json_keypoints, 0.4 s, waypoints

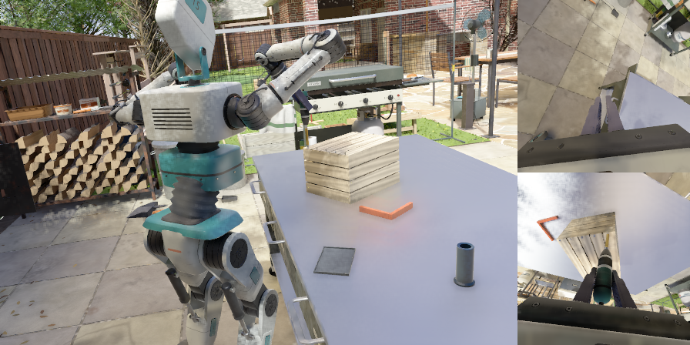R 437 -227 1118, 46 -35 -82, 61 79 0, 34. L 489 373 1067, 48 10 -87, 83 -35 43, 12. Base. Camera -1069 -991 1380, 79 54 -29, 53 -84 -11
{"right": {"points": [382.1, -184.9, 1215.6, 420.2, -248.7, 1117.6, 453.2, -205.8, 1117.5]}, "left": {"points": [431.0, 360.8, 1171.6, 502.5, 366.9, 1074.1, 475.8, 378.1, 1060.5]}, "base": [0.0, 0.0, 0.000]}

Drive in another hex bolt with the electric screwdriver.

{"right": {"points": [381.5, -185.3, 1203.9, 430.1, -235.2, 1105.7, 442.3, -219.3, 1105.7]}, "left": {"points": [430.9, 360.9, 1171.6, 502.4, 367.0, 1074.2, 475.7, 378.2, 1060.5]}}
